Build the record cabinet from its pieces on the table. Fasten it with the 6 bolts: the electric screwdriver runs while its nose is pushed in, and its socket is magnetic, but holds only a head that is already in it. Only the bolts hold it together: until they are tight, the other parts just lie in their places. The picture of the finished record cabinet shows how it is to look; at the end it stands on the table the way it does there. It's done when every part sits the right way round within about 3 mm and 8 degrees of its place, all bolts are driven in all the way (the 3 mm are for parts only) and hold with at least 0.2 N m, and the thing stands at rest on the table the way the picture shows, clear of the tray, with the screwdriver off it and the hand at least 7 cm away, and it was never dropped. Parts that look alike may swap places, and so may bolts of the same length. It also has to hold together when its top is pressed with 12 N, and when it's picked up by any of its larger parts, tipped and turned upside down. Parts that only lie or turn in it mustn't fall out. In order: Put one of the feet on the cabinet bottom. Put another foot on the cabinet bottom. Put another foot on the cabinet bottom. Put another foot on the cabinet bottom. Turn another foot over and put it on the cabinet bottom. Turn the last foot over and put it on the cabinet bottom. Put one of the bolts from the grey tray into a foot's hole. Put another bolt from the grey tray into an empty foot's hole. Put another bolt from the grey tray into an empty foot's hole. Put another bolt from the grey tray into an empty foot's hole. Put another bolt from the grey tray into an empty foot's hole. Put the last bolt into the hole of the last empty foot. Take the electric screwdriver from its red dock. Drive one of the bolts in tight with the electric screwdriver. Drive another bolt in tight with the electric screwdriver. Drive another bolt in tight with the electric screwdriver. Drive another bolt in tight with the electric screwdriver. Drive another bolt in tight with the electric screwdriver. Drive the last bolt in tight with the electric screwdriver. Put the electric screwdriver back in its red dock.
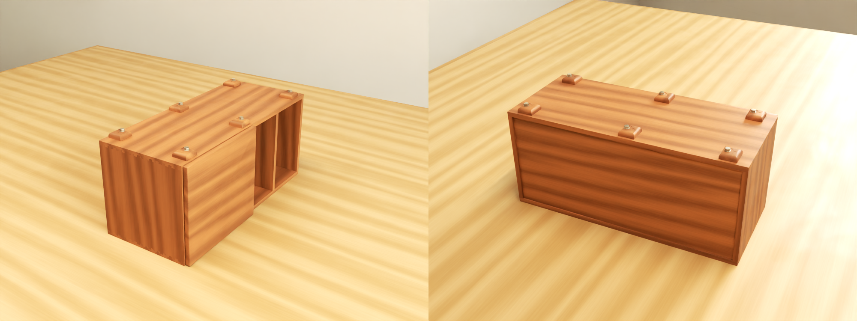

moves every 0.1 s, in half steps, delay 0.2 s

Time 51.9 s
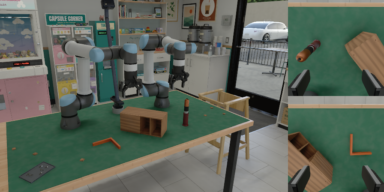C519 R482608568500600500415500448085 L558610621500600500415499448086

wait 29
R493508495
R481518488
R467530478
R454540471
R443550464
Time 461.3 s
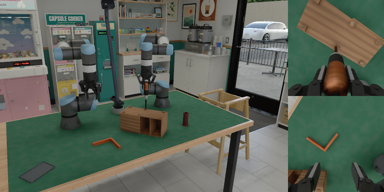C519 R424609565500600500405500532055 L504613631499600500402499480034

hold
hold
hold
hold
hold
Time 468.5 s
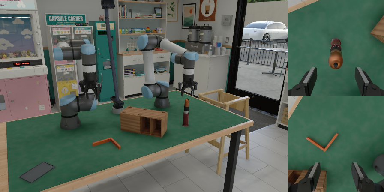C519 R424609565500600500405500532055 L579628640500600499402500480066

L500480500
L500490500
hold
hold
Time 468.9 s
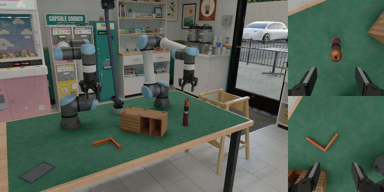C519 R424609565500600500405500532055 L579621640500600499402500480066

hold
hold
hold
hold
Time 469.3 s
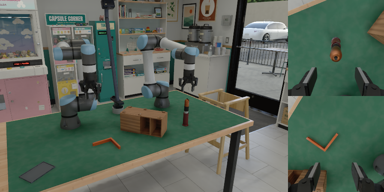C519 R424609565500600500405500532055 L579621640500600499402500480066

hold
hold
hold
hold
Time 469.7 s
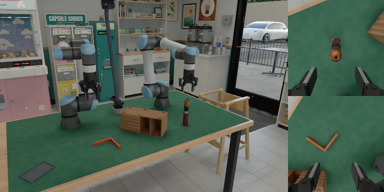C519 R424609565500600500405500532055 L579621640500600499402500480066

done
